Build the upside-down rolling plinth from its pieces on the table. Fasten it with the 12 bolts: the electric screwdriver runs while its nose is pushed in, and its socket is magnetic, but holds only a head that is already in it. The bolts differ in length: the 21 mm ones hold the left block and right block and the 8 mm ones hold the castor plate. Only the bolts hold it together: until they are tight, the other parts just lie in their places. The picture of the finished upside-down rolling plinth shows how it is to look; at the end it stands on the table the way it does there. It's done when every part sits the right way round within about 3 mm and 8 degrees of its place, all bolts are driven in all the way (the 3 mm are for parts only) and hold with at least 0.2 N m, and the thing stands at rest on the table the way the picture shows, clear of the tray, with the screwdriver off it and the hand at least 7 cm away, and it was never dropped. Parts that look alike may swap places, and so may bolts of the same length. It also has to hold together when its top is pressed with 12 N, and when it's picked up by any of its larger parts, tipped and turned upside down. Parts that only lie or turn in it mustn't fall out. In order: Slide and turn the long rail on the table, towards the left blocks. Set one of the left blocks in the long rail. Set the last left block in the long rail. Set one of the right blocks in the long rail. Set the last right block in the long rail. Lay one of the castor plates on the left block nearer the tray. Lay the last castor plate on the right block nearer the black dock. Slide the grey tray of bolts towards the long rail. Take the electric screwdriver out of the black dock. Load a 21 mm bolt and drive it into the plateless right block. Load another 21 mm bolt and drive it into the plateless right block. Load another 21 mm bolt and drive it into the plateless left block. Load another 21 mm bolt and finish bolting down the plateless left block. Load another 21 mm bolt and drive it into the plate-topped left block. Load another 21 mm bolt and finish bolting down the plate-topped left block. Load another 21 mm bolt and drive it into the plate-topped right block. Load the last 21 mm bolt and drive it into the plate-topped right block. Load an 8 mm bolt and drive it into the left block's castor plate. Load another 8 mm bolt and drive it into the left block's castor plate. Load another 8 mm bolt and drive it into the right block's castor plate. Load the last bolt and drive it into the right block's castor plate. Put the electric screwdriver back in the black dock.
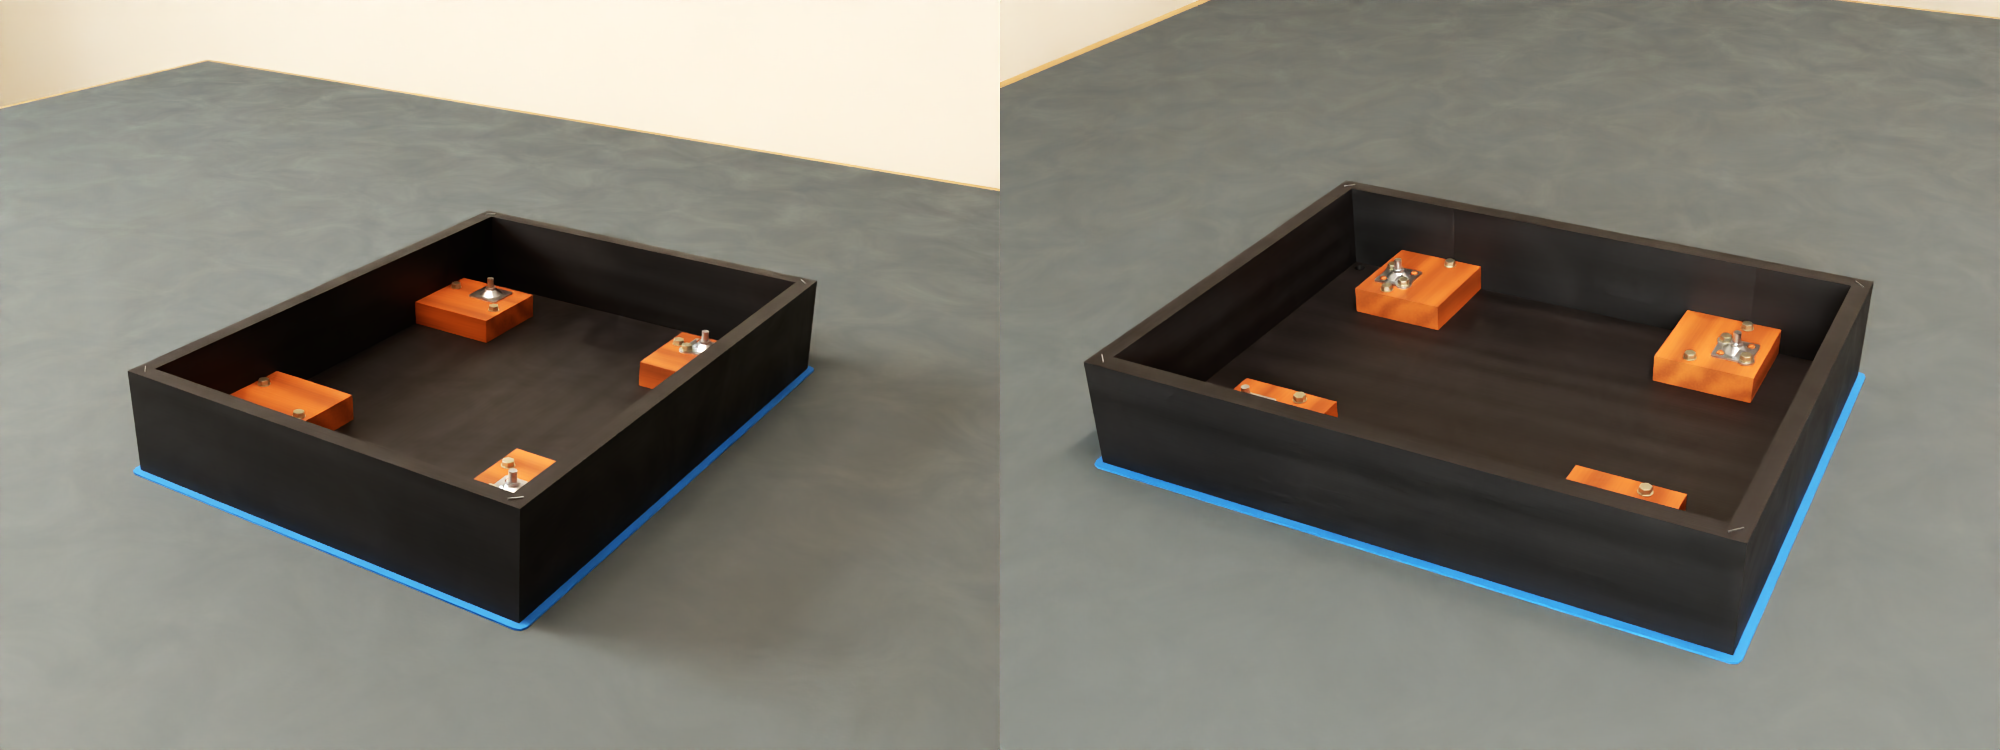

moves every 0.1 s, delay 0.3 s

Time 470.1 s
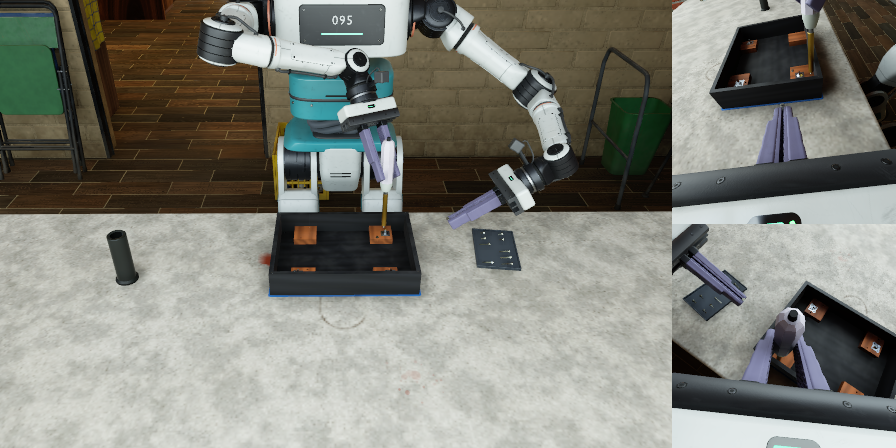C534 R529650529530576442411500454028e440580546 L562672519415552490491503600002e624625599

L489491505500499517500
L488492504500500515500
L485495502501500511500
L485497500501500507500
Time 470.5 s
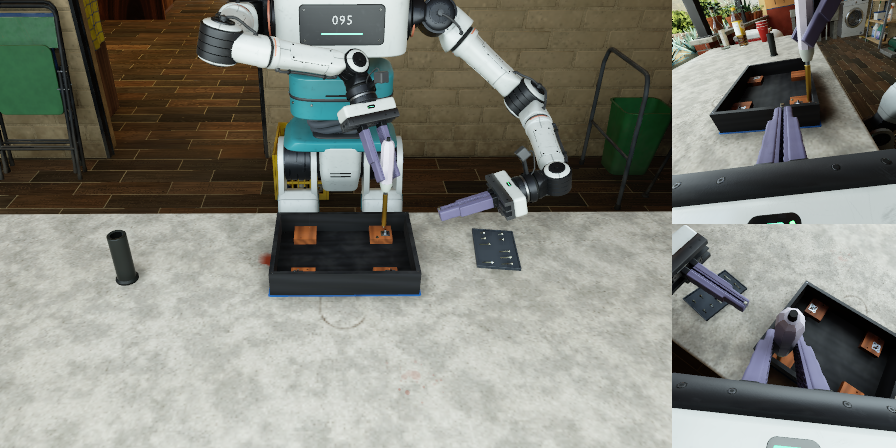C534 R529651529530576442411500454028e440580546 L557668521404526489488501599002e621632602

L487499500500500503500
L491500499
L493501499
L496501499
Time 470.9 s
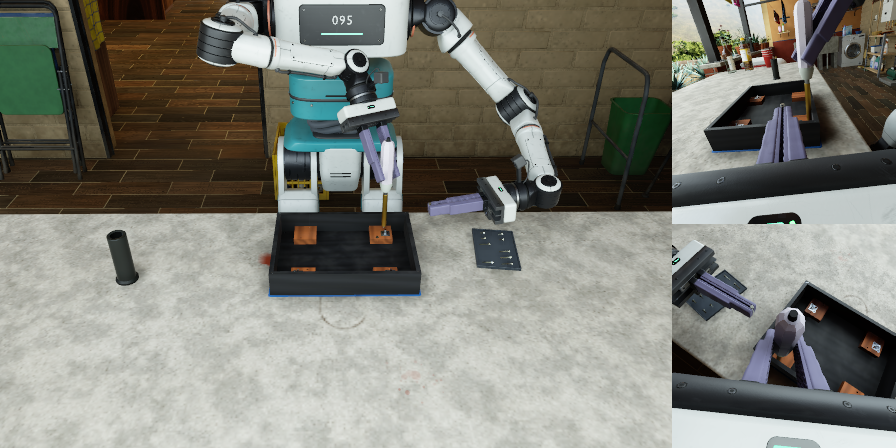C534 R529651529530576442411500454028e440580546 L551666522401511488488499599002e616638602

hold
R500507500
R499507500
hold
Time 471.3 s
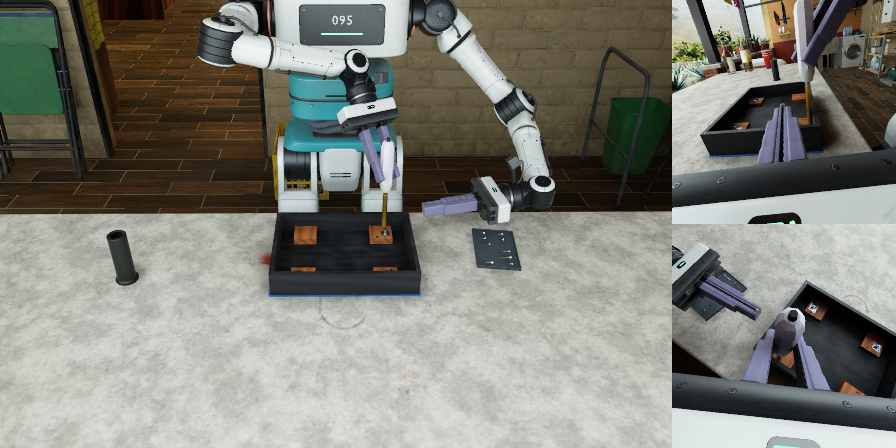C534 R529651529530576442411500454028e440580546 L548666522401511488488499599002e615639602

R499507500
hold
R500507500
hold
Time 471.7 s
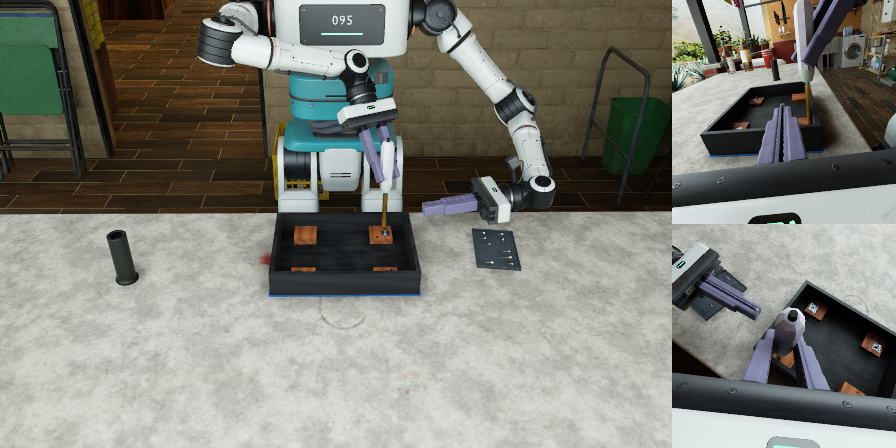C534 R529651529530576442411500454028e439580546 L548666522401511488488499599002e615639602

hold
R499507500
hold
hold
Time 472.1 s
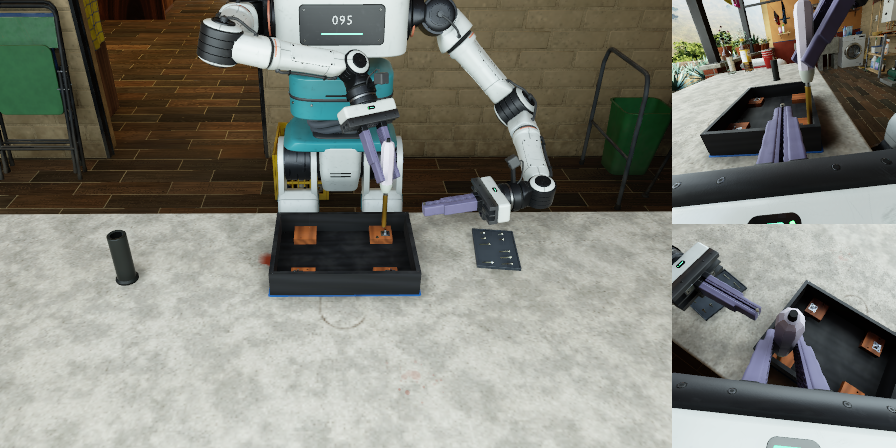C534 R529651529530576442411500454028e440580546 L548666522401511488488499599002e615639602

hold
hold
hold
hold
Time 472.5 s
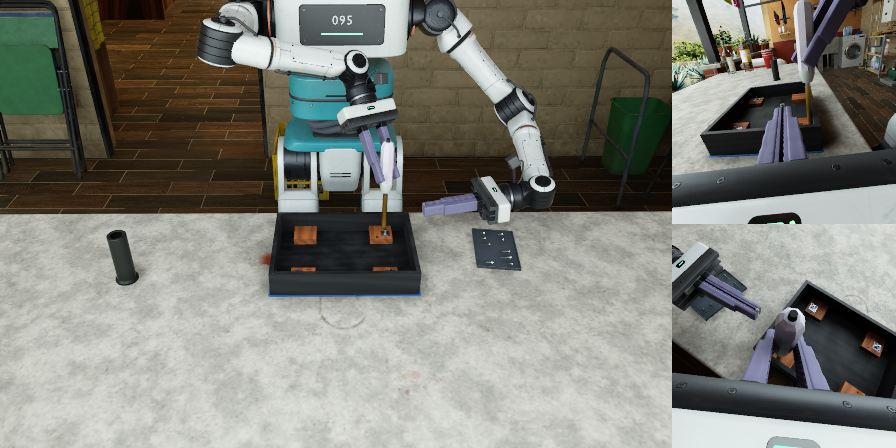C534 R529651529530576442411500454028e440581546 L548666522401511488488499599002e616639602

hold
hold
hold
hold
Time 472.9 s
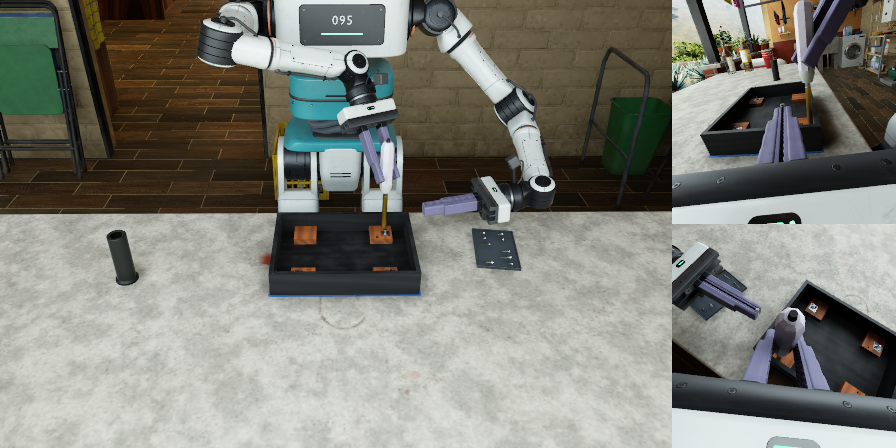C534 R529651529530576442411500454028e439581546 L548666522401511488488499599002e616639602

hold
hold
hold
R500506500
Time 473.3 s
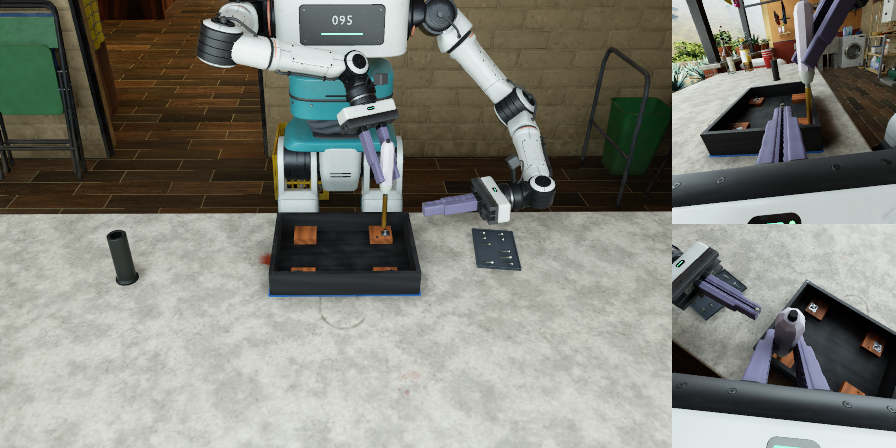C534 R529651529530576442411500454028e439581546 L548666522401511488488499599002e616639602

hold
hold
hold
hold
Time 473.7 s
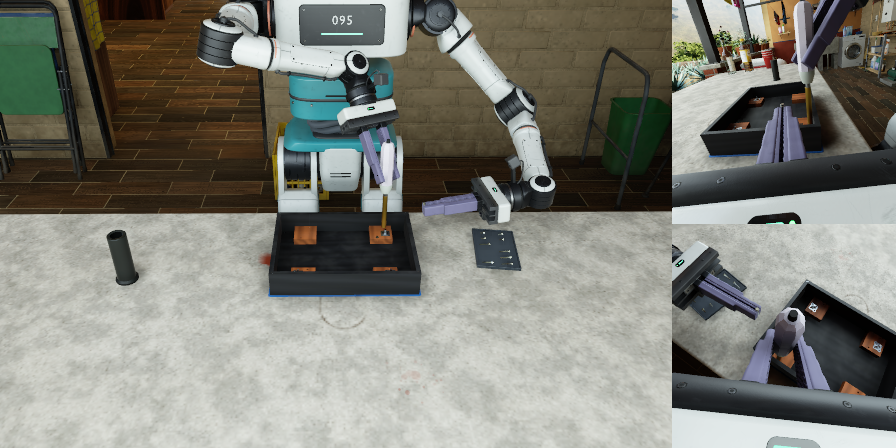C534 R529652529530576442411500454028e440581546 L548666522401511488488499599002e616639602

hold
hold
hold
hold
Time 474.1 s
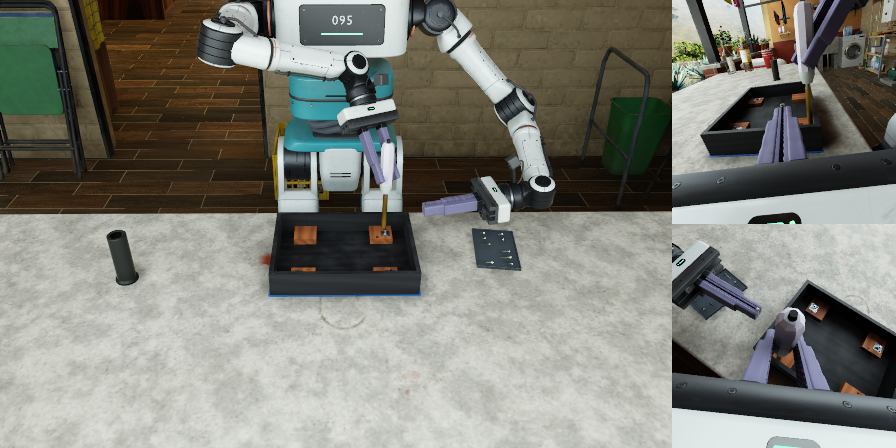C534 R529652529530576443412500453028e439581546 L548666522401511488488499599002e616639602

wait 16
R499501500
R499493500
R500482499
R503469498500499501500
R510464495500494500500
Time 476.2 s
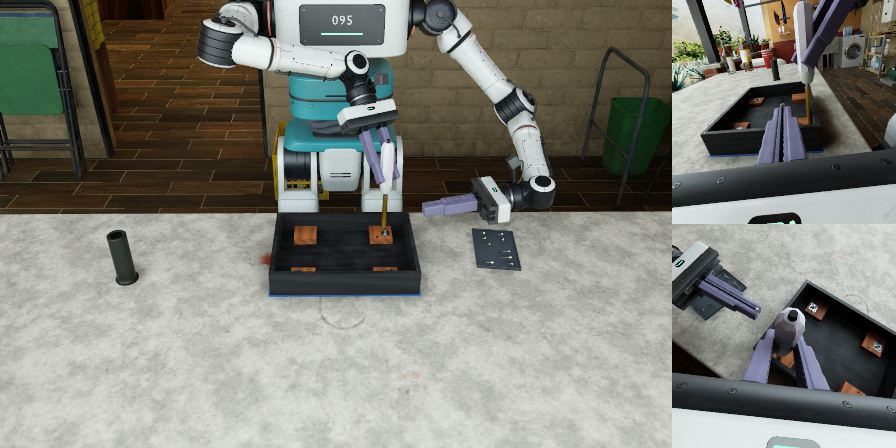C534 R529651529530576442411500454028e439580546 L548666522401511488488499599002e616639602

R520466491501488500500 L500500500
R527470489501485500500
R529473488500483500500
R528476489499484499500
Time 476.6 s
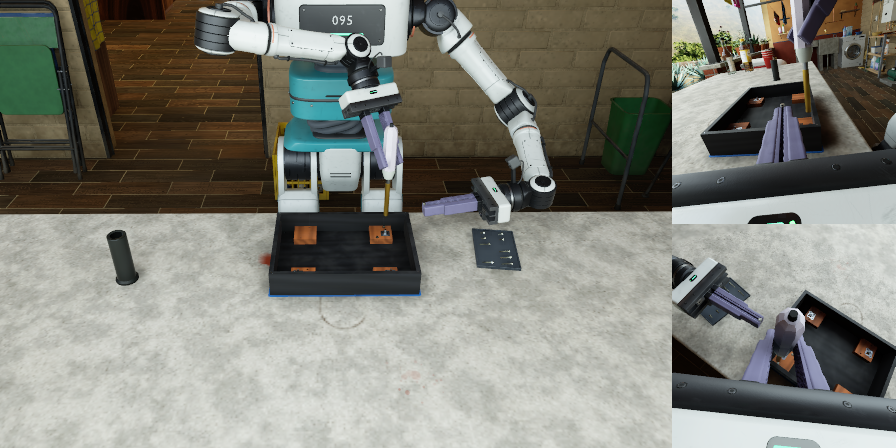C534 R532638528533577445414500448028e438572547 L548666522401511488488499599002e616639602

R525479490499485499500
R521483492498488499500
R515489494498491499500
R509496496499494499500
